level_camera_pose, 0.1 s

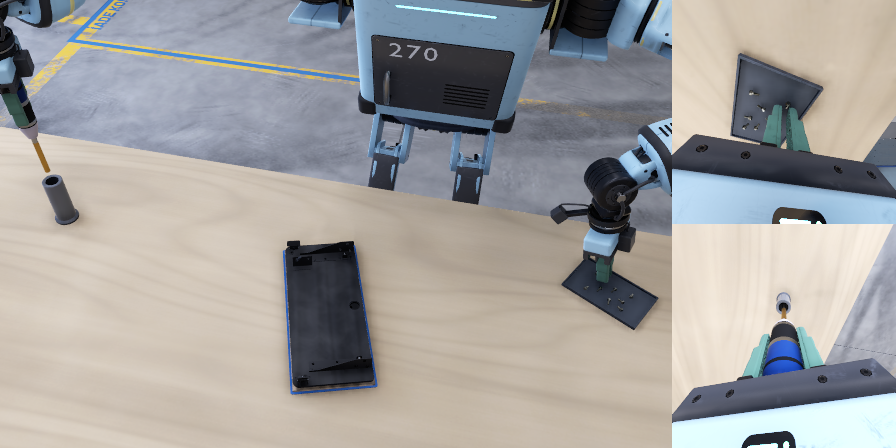R -558 690 934, 0 100 0, -20 0 98, 35. L 517 940 770, 21 97 -15, 58 0 81, 8. Base. Camera 959, 0 72 69, 100 -1 0
R360673484500600500480500598035 L629735443521597485558500581008 B500500500

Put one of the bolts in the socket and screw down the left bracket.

R361672484500600500480500598025 L629736443521597485558500581018
